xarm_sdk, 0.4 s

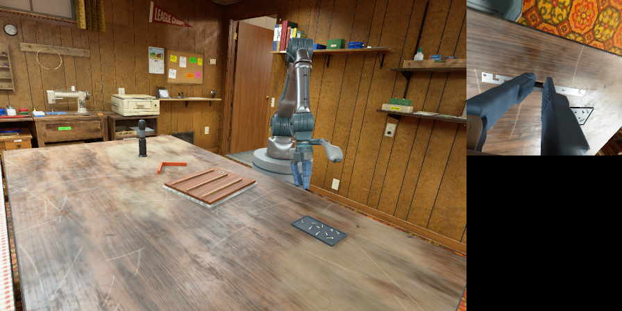R 319 366 824, 3 22 -97, 5 97 22, 17. Base. Camera 1193 897 1213, -64 -71 -28, -75 65 7
arm.set_servo_cartesian([319.2, 365.7, 823.6, 167.1, 1.1, 176.9])
arm.set_gripper_position(163)
base.move(0.0, 0.0, 0.0)

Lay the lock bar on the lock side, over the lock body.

arm.set_servo_cartesian([344.9, 283.1, 839.0, 168.7, 2.0, 181.4])
arm.set_gripper_position(138)
base.move(0.0, -0.2, 0.0)
